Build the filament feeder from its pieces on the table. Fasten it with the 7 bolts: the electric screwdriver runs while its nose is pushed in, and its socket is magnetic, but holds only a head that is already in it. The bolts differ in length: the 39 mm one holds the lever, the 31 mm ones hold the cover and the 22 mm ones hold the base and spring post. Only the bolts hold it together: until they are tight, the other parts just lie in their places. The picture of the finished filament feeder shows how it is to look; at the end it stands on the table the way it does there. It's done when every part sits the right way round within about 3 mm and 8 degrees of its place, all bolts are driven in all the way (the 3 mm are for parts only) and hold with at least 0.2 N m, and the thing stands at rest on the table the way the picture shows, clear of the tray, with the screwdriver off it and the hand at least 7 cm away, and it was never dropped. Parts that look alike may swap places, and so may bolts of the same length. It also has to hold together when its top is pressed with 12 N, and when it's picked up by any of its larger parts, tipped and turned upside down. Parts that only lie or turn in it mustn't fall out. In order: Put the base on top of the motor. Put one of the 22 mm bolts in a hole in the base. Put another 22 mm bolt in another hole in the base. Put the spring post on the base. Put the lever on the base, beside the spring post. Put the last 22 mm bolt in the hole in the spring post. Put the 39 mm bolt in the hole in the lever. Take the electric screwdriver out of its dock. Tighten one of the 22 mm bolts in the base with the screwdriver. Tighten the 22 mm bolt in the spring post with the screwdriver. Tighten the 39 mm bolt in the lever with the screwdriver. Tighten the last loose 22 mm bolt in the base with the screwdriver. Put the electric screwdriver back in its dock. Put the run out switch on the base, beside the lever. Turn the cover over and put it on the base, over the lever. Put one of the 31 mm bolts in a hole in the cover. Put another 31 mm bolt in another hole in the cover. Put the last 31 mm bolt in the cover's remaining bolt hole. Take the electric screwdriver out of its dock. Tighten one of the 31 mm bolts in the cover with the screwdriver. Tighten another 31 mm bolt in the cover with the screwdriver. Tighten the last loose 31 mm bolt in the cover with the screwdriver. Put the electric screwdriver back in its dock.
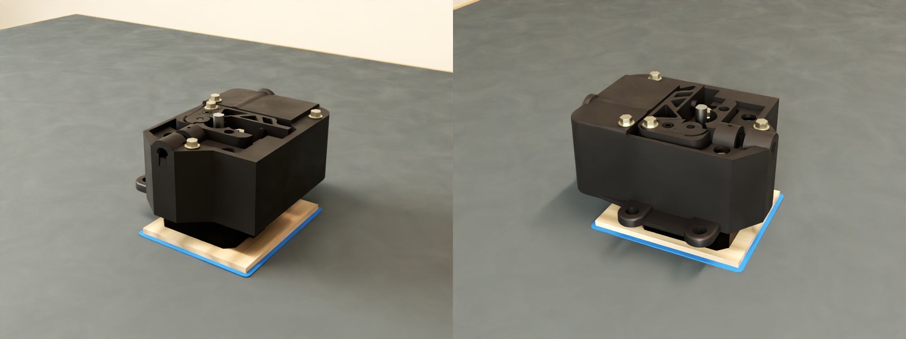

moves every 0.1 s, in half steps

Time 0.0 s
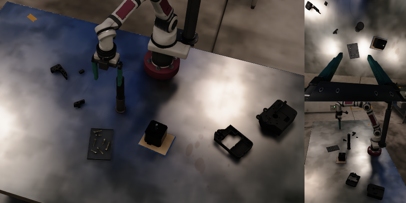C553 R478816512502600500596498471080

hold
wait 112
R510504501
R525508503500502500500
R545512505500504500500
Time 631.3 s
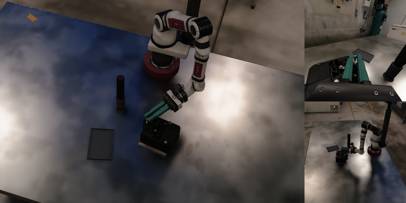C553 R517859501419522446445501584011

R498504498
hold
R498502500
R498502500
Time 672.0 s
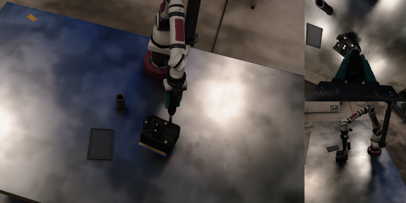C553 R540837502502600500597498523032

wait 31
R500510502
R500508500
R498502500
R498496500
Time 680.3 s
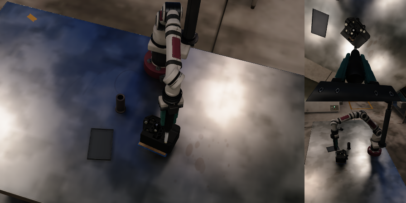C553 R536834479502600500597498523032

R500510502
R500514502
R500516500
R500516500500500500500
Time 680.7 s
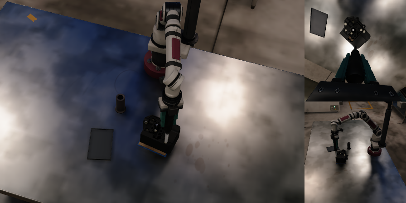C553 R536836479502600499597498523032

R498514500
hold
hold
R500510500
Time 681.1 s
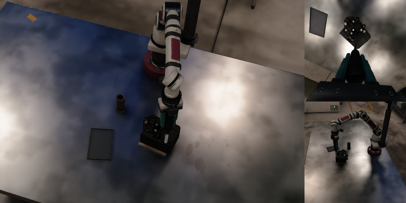C553 R536837479503600499597497523032

hold
R500512500
hold
hold
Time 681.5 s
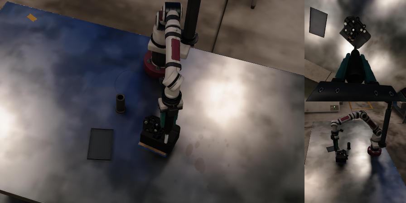C553 R536837479503600499597498523032

R500512502
hold
R500512500
R500514500
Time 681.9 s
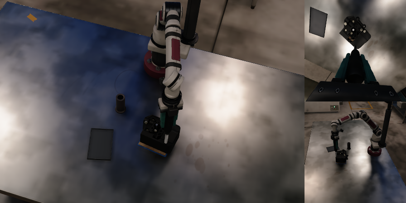C553 R536837479502600499597498523032

hold
hold
hold
hold
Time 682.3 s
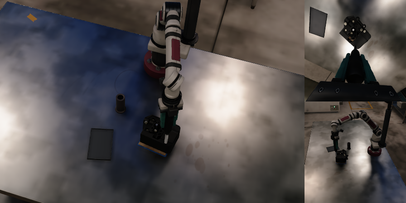C553 R536837479502600499597498523032

hold
R500514500
hold
hold
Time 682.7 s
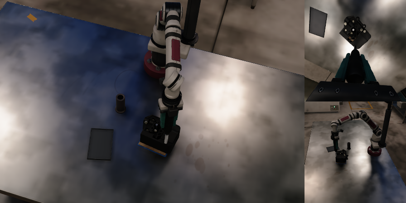C553 R536838479502600499597498523032

hold
hold
hold
R498514500
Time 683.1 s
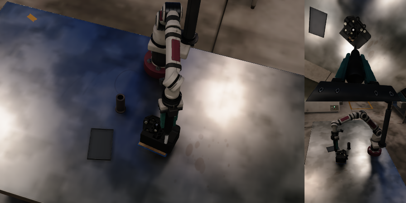C553 R536838479502600499597498523032

hold
hold
R500512502
hold
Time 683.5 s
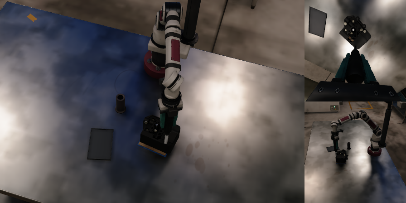C553 R536838479503600499597498523032

R500512500
hold
R500514500
hold
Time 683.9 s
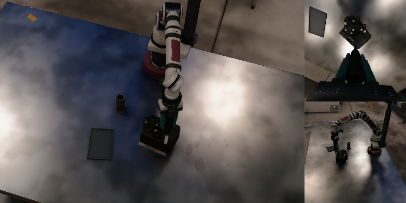C553 R536838479502600499597498524032

hold
R498512502
hold
R498514502
hold
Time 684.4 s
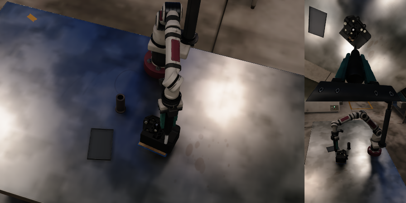C553 R536838479503600499597498523032

hold
hold
R500516500
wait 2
R498514502
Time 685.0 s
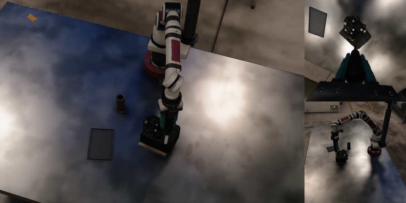C553 R536838479503600499597498523032

hold
hold
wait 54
R500510502
R500506502
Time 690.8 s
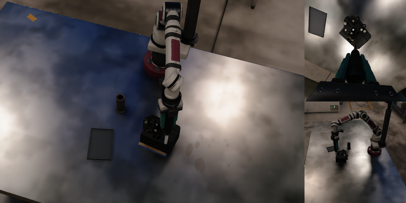C553 R536838479503600499597498523032

R500500500
R500494500
R498490502
R497486504
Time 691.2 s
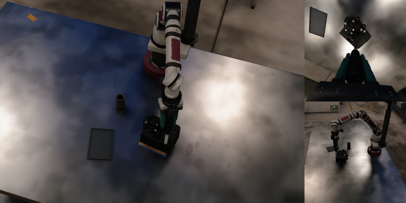C553 R536837479503600498597498523032

R495476507
R491474509
R484472518
R475470529
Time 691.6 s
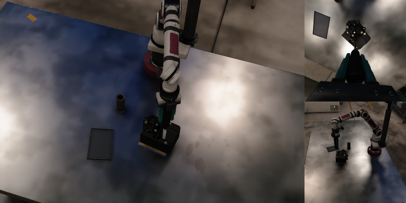C553 R533831483503600499597498523032

R465474543
R454480554
R449490563
R449504565
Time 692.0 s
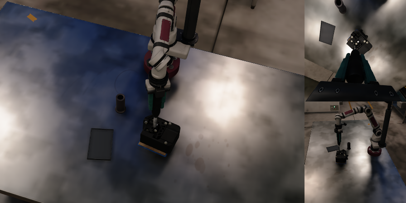C553 R523828494503600498597498523032

R456516556
R465522543
R477520527
R488514514
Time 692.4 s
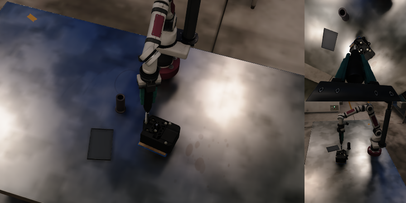C553 R516833502503600499597498523032

R495508505
hold
hold
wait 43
R500500500
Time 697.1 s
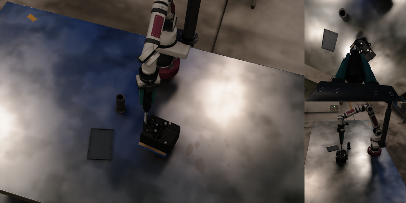C553 R516834502502600499597498523032

R500506500
R502512500
R502516500
R500518500
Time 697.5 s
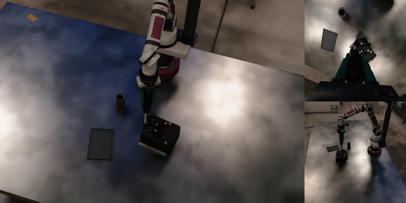C553 R516836502502600499597498523032

hold
R500508502
R500510502
hold
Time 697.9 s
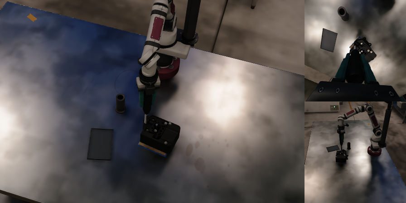C553 R516837502502600499597498523032

R500510502
R500512502
hold
hold
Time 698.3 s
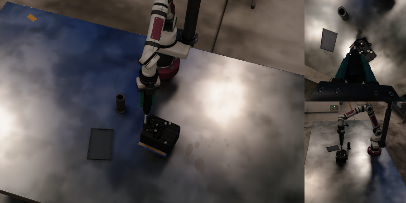C553 R516837502502600499597498523032

hold
R500512500
hold
R500512502
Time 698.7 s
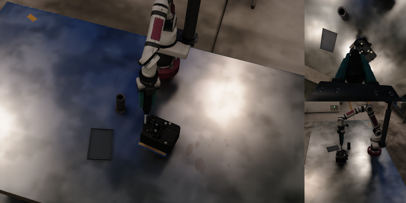C553 R516837502502600499597498523032

hold
hold
R500512500
hold
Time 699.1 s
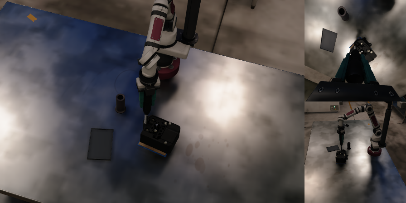C553 R516838502502600499597498523032

R500512502
hold
hold
R500512500
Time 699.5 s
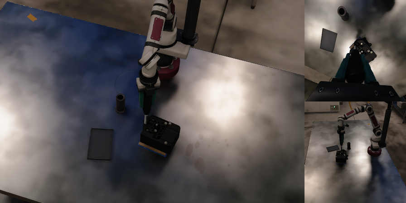C553 R516838502502600499597498523032

hold
R500512502
hold
R500512502
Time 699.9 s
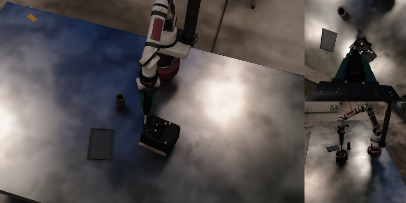C553 R516838502502600499597498523032

hold
hold
R500512502
hold
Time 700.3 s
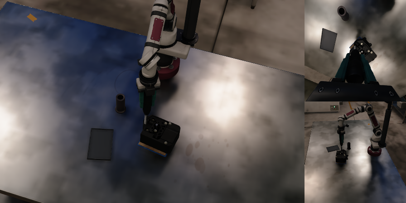C553 R516838502502600499597498523032

R500512502
hold
R500512500
hold
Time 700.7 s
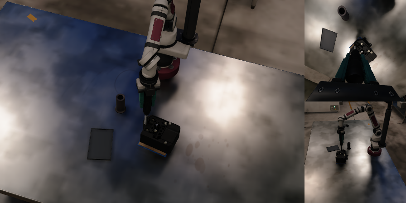C553 R516838502502600499597498523032

hold
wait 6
R498514502
hold
R500512502
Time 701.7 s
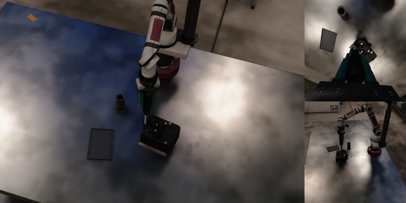C553 R516838502503600499597498523032

hold
hold
hold
hold
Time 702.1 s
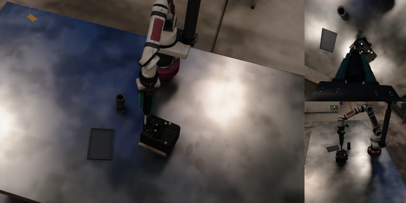C553 R516838502502600499597498523032

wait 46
R500510502
R500506502
R498502502
R498496502
R500490502
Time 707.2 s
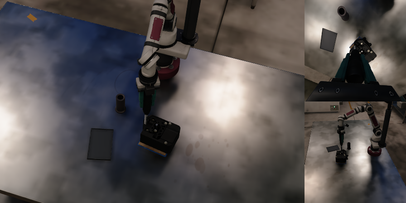C553 R516837502503600498597498523032

R500486504
R499480504502498500500
R495478509502494500500
R491480511500490500500
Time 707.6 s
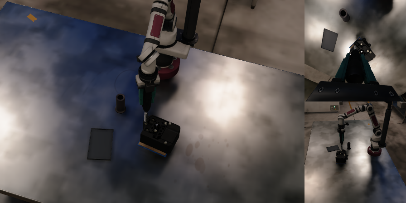C553 R515834503503600499597498526032

R486480518500486500500
R481480525500480500500
R472482534500470500500
R465482543502460502500
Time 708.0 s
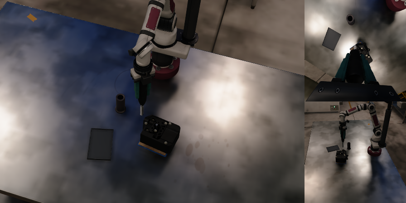C553 R511830509503600499590498543032

R456486552502452502500
R451490558500448502500
R448496565502444502500
R448502565502440502500
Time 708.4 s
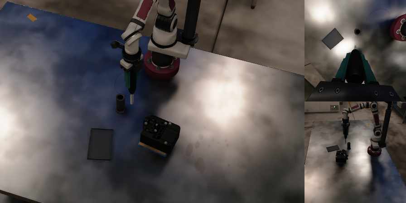C553 R500829522502600500566498575032

R448512565502442502500
R453522560502448502500
R460532549502456502500
R470540536500466500500
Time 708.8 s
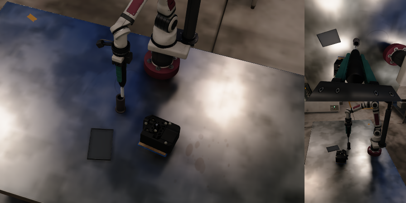C553 R491835533502600501535498594032

R483548522500480500500
R491550511
R497552504
R500552502
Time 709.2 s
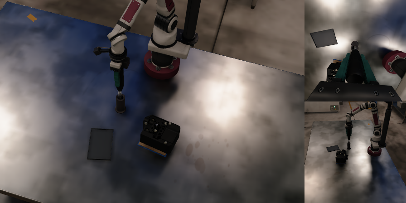C553 R489846536502600501530498595032

R500546500
R500538498
R500530500
R500518500
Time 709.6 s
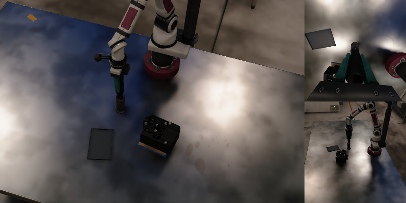C553 R489855536502600501530498595032

R500504500
hold
hold
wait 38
R502500498500498500500
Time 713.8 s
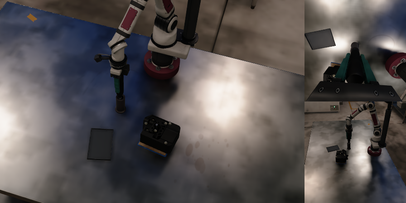C553 R489855536502600501530498595032

hold
R500502498
R500506498
R500508500
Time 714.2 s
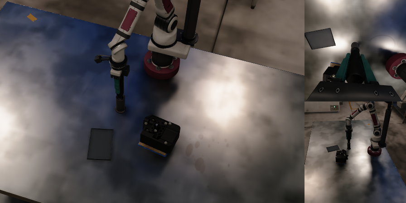C553 R489856535502600501529498596032

R500506500
R500504500
R500502500
R500504500
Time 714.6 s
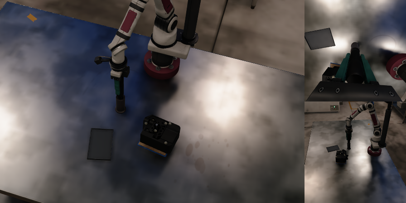C553 R489857535502600501529498596032

R500504500
R498504500
R498504502
R498504502
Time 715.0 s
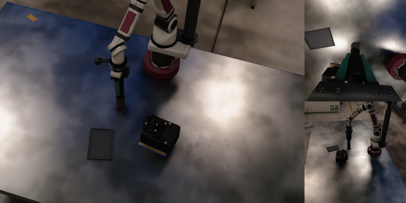C553 R490858535503600501529499596032

R498506502
hold
R500496500500500500500
R498496500502500502500
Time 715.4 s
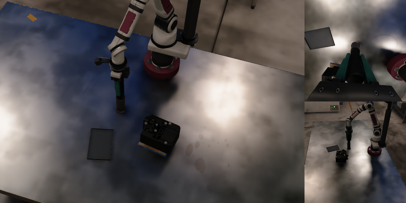C553 R490859535503600500529499596032

hold
hold
hold
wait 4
R498500502500500502514
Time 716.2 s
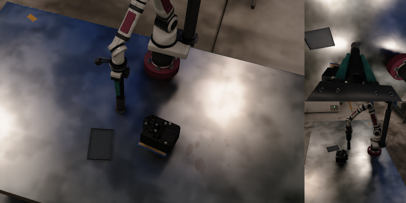C553 R490859535503600501529498596032

hold
hold
hold
hold
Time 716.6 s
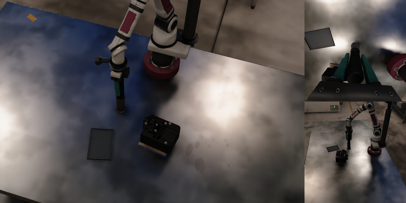C553 R489859535502600501529499596044

hold
hold
hold
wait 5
R498498500
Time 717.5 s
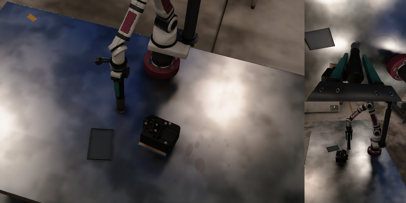C553 R489859535502600501529498596046

R498492500
R500482500
R500474500
R500462500
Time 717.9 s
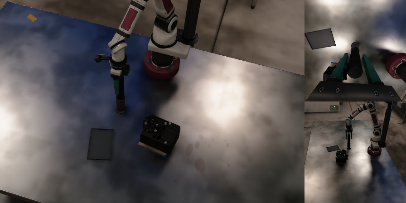C553 R489854535502600501529499596046

R500452500
R500446500
R498444500
R498448500
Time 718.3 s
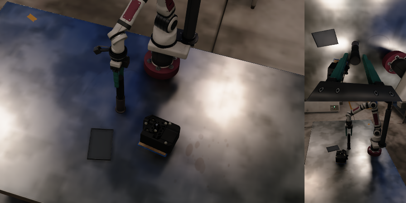C553 R489842535501600501529499596046

R498456500
R500468500
R500478500
R500490500
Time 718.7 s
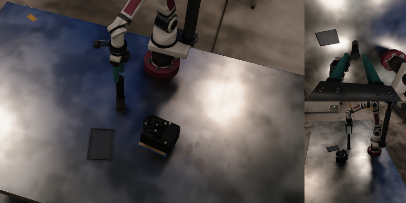C553 R489836535502600501529499596046

hold
R500500500
hold
hold
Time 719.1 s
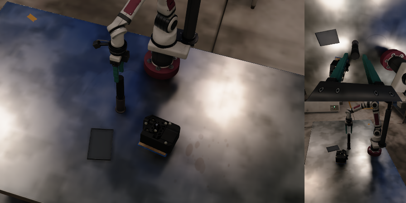C553 R489836535502600501529498596046

hold
hold
hold
hold
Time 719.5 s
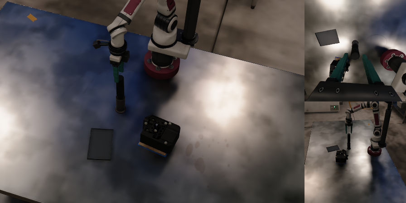C553 R489836535502600501529498596046

done
